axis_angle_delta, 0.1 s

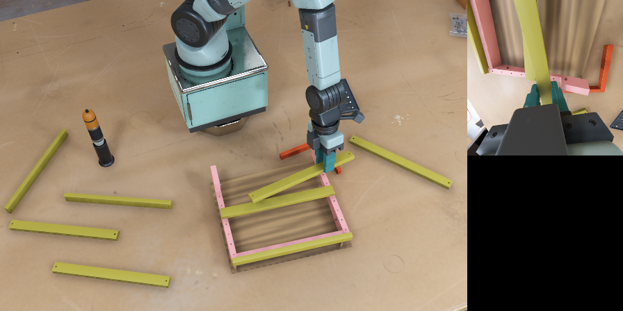R 383 175 117, 18 0 -98, -98 -12 -18, 26. Camera 1105 -281 1219, -60 17 -78, 33 94 -5

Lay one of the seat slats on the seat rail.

position: 0.5 -4.3 -0.6; rotation: 0.01 -0.14 -0.99 8.1; gripper: 0.0
